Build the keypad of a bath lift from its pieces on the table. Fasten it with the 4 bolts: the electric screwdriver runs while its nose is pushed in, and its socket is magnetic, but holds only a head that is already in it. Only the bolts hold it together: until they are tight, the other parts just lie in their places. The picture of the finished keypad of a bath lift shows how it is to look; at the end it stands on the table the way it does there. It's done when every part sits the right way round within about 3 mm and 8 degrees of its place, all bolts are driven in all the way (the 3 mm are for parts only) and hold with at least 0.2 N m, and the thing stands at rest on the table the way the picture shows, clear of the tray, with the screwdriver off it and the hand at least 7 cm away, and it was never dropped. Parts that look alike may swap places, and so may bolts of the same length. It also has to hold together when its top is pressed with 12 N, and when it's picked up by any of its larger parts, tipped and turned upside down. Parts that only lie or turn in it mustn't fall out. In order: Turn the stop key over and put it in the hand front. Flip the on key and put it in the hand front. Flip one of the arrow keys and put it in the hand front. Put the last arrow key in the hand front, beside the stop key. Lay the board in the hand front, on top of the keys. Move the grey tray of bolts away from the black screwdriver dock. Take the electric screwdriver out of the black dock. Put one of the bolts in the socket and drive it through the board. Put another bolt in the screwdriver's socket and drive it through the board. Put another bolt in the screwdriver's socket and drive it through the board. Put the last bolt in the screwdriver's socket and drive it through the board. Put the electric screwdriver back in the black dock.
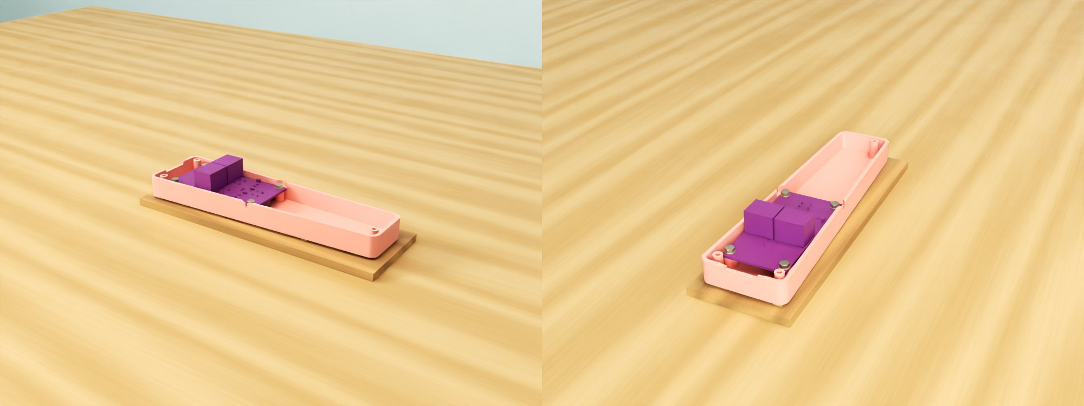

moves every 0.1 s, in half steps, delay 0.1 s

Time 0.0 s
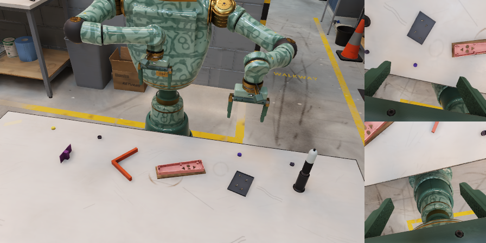C538 R479679537503600499402503517110e407619532 L565677479499600499402499517110e608633537

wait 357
R500500502
R503500503502502498500
R506502507505504495500e496502501
R508502510507506492500e492500502 L498498502
R511504514510510490500e491500504
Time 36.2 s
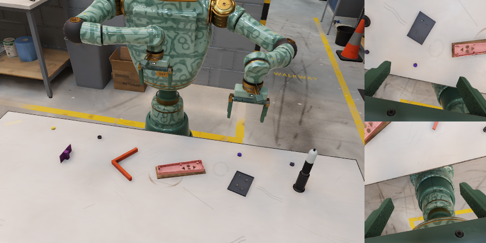C538 R481679538506600502402505520110e406620532 L565677479499600499402499517110e608633537

R514504519514514487500e487502505
R519502523517516484500e485504505
R524500526521520481500e483506506
R528498527522524479500e481506508
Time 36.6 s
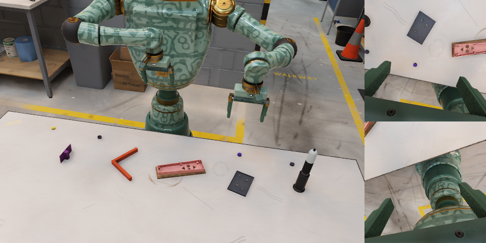C538 R485680543518598512406513532110e404620533 L564677479499600499402499517110e608633537

R531494530526528476500e477506509
R535486529531532473500e475506509
R541480528537538472500e474508512
R545472521540544469500e472508514
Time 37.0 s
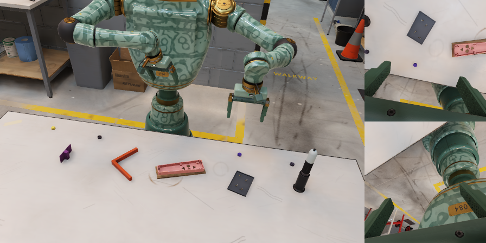C538 R492677549540588526420519557110e399621535 L564677479499600499402499517110e608633537

R548462516544550468500e470508514
R546456506549554469500e468510515 L500500502
R547446492555560468500e469510517
R546440476560566467500e467512519
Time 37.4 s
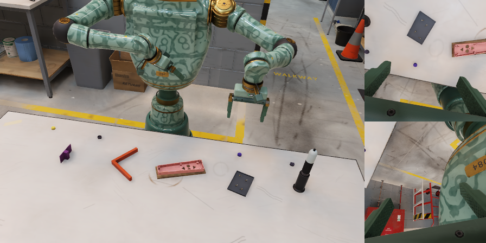C538 R503668549569565531453508588110e394623538 L565677479499600499402499517110e608633537

R540430459566570463500e468512521
R536418437572574462500e468514521
R527412415580578461500e472514520
R510414392585582457500
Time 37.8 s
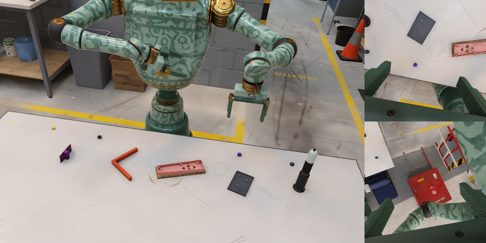C538 R510651536594531512500464593110e388624541 L565677479499600499402499517110e608633537

R487426372589584457500
R462446359589584457500
R436470352591586456500e476514520
R412498353591590458500
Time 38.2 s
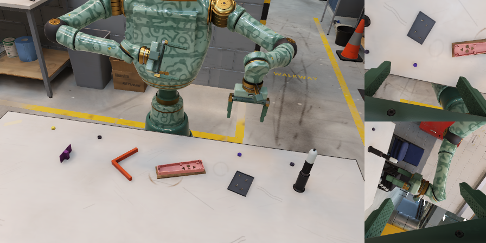C538 R503640507593509465524412541110e382627546 L565677479499600499402499517110e608633537

R389526364588590461500
R369550385584592462500e478514523
R354572408580592464500e478514523
R350584438575590468500e482510522
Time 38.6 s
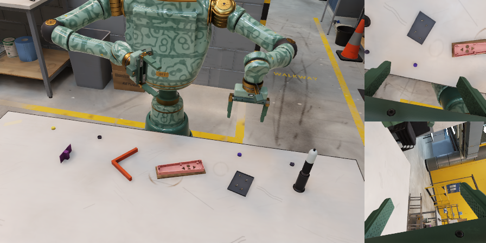C538 R476650482558524422500405470110e377629550 L565677479499600499402499517110e608633537

R364584468569584471500
R392572494566574472500
R417564516562564473500
R432556529558558475500
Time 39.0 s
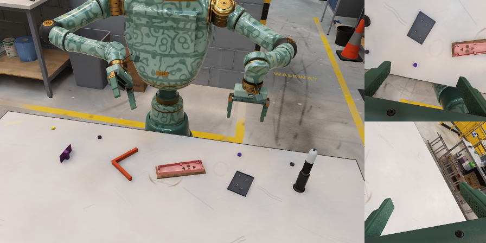C538 R452666480523555420456433441110e375631554 L565677479499600499402499517110e608633537

R441550541557554478500e498510502
R452544551553550481500e501514504
R461538557552544485500e501512504
R468530560548538488500e500508502
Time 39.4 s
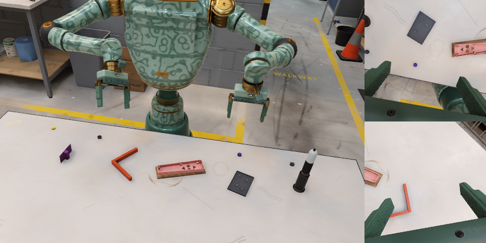C538 R441676490508581442426465442110e374633555 L565677479499600499402499517110e608633537

R473526565545534490500e498508502
R477518564543530493500e500506502
R482508559540526496500e500504502
R485504556536522496500e500506502
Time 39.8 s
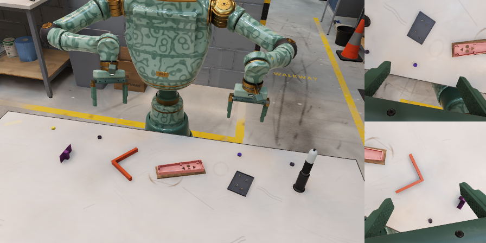C538 R436680503503595468413487453110e374635556 L565677479499600499402499517110e608633537

R488500552532518497500e501506504
R490498547528514498500e499506504
R492496540524510499500e498504502
R493496536520508498500e498504500
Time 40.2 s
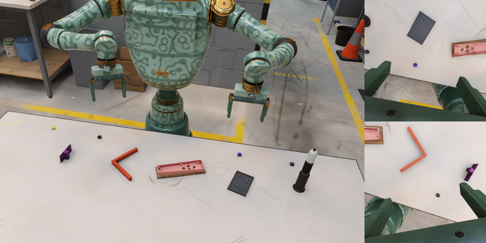C538 R434680513502599488408497461110e374636557 L565677479499600499402499517110e608633537

R494494530518508498500e498502502
R495494524514506499500
R498494519510504500500e502500500
R499498515508502500500
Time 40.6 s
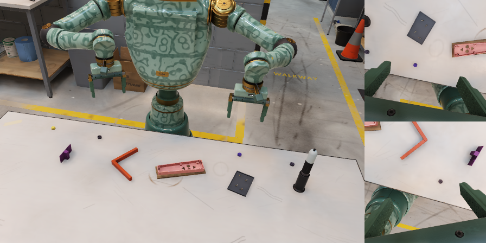C538 R433679519503600498406502466110e373636557 L565677479499600499402499517110e608633537

R500498508
R498498502
hold
hold
hold
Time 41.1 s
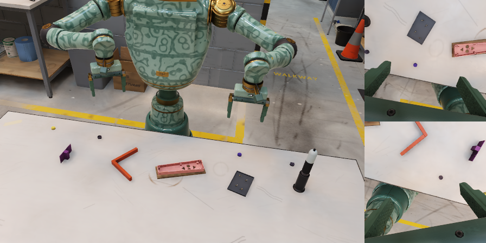C538 R433679519503600500406503466110e373636557 L565677479499600499402499517110e608633537

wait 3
R500500502502500500500 L500502500
R500510502e495492495 L500510500
R500524500e490488492 L500524500e505506497
R500538498e488498490 L500538500
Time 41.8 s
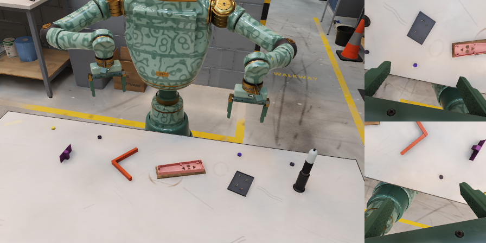C538 R433680520503600501406503466110e372635557 L564679479499600499402499517110e608634537

R500548500e489512488 L500548500e509530496
R500558500e489526486 L500558502e509542494
R500562500e488536484 L500562500500500500500e509550492
R500564500e488542482 L500566500e510558492
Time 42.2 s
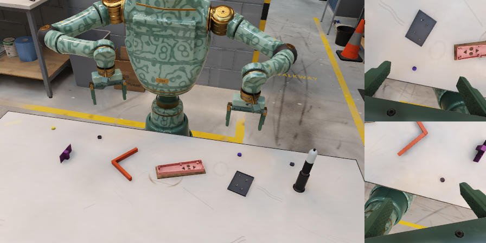C538 R433692519503600501406503466110e371640554 L565690479499600499402499517110e610643536

R498564502e487544478 L500566500e512560489
R498560502e487542476 L500560502e514556489
R500552502e486538474 L500552502e516550488
R500538500e486526474 L500538502e516540488
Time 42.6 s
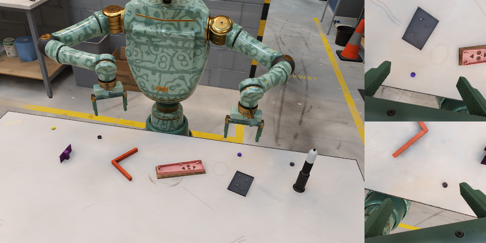C538 R433705519503600501406503465110e369648552 L565704479499600500402499517110e610654536

R498526502e487514478 L500526502e516528488
R498512502e490500484 Le512512491
R500502502
hold
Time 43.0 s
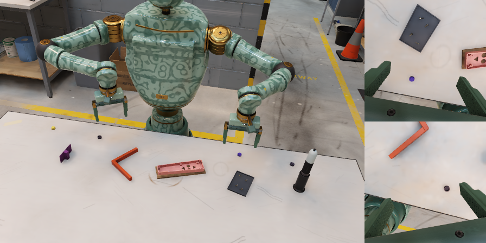C538 R433710519503600500406503466110e368650549 L565709479499600499402499517110e612658534

hold
hold
hold
hold
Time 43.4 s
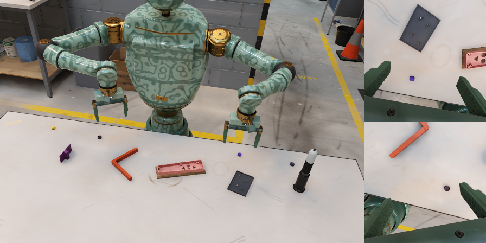C538 R433710520503600501406503465110e368649549 L565709479499600499402499517110e612657534

hold
hold
hold
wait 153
R495500503500500502483
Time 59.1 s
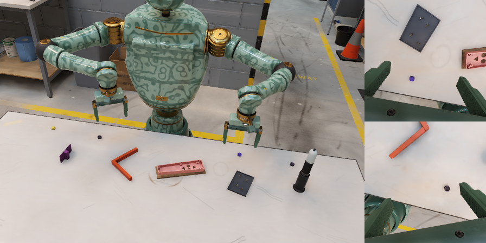C538 R433710519503600501406503465110e368650549 L565709479499600499402499517110e612658534

R481502508503498503500
R462506514507496505477
R437512522514494507500
R416518528517492511483
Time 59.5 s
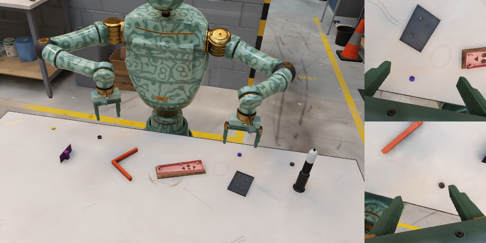C538 R425712522499600506407501463075e365649554 L565709479499600499402499517110e612658534

R406522536519492514500
R400524540522492516483
R401522535523492513500
R401524533523490513493
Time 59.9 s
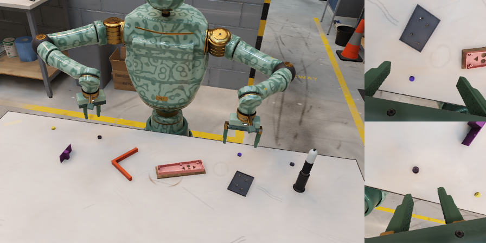C538 R405716530489597521410499457041e359650564 L565709479499600499402499517110e612658534

R401528533523490513500
R399528536523490513500
R399528536523490513500
R401530535521492514500
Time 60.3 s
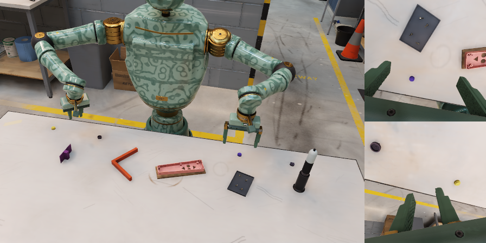C538 R383722537479591535413499451034e355651572 L565709479499600499402499517110e612658534

R401534535523492513500
R403536535523492511500
R407538534521492512500
R418540528517492511500
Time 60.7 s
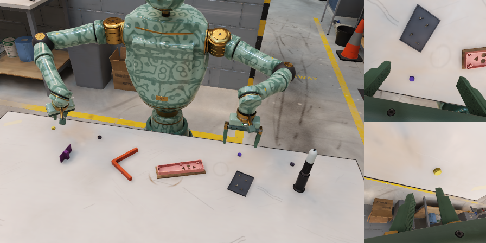C538 R363730544469582548416501446034e354654577 L565709479499600499402499517110e612658534

R439544521514494507500
R462544512509496506500
R480540504
R494528501
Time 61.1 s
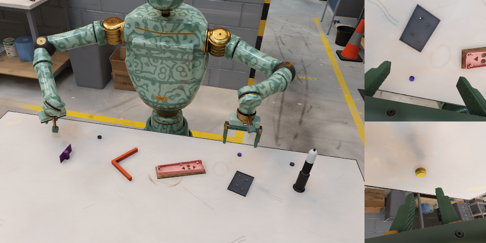C538 R353739547465577554417502444034e355659576 L565709479499600499402499517110e612658534

R500514500
R500506500
hold
hold
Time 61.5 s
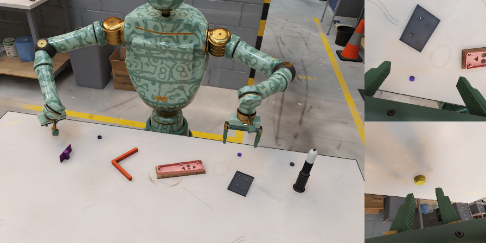C538 R353741547464577553418501443034e356660575 L565709479499600499402499517110e612658534

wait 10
R502500502
R504506501
R507514503502500498500
R504518501
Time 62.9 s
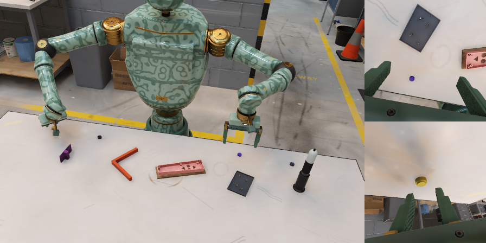C538 R354743547465577554418502443034e356660575 L565709479499600499402499517110e612658534

R502518502500500500500
R500514500
R500512502
hold
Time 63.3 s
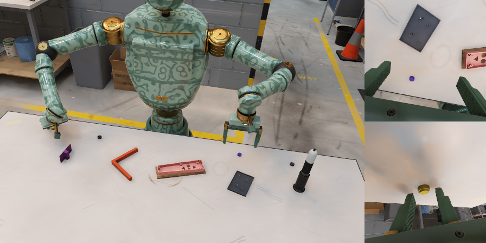C538 R354746547465577554418502443034e357662573 L565709479499600499402499517110e612658534

R500502500
R500500500500500500496
hold
R500500500500500500496
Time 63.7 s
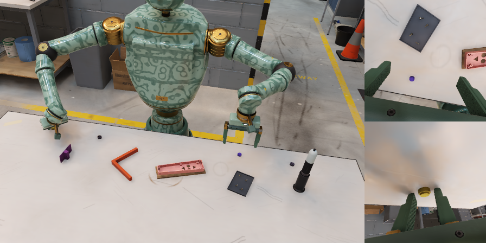C538 R354747547465577554418502443030e357662573 L565709479499600499402499517110e612658534

hold
R500498500500500500496
hold
R500500502500500500496
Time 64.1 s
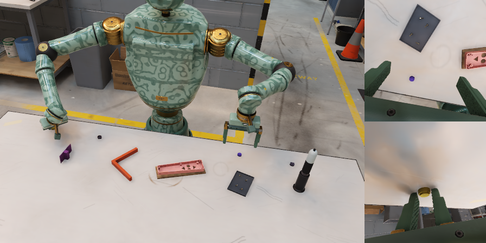C538 R354746547465577554418502443022e357662573 L565709479499600499402499517110e612658534

hold
R500500502500500500496
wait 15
R500500500
hold
hold
L500498500500500500491
